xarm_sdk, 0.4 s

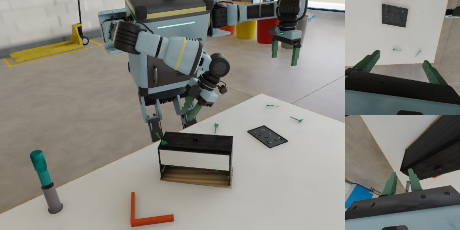R 471 -104 208, -16 -52 -84, 92 23 -31, 30. L 399 367 311, 0 0 -100, -100 0 0, 110. Base. Camera 1337 -457 716, -83 28 -48, 36 93 -7
right.set_servo_cartesian([471.0, -104.5, 208.5, -159.5, 26.1, 113.1])
right.set_gripper_position(231)
left.set_servo_cartesian([398.7, 367.4, 311.4, 179.9, 0.0, -90.2])
left.set_gripper_position(850)
base.move(0.0, 0.0, 0.0)

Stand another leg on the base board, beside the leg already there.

right.set_servo_cartesian([419.3, -25.2, 205.6, -156.6, 5.4, 120.3])
left.set_servo_cartesian([398.9, 367.0, 312.3, 180.0, 0.0, -90.2])
base.move(0.0, -0.1, 0.0)
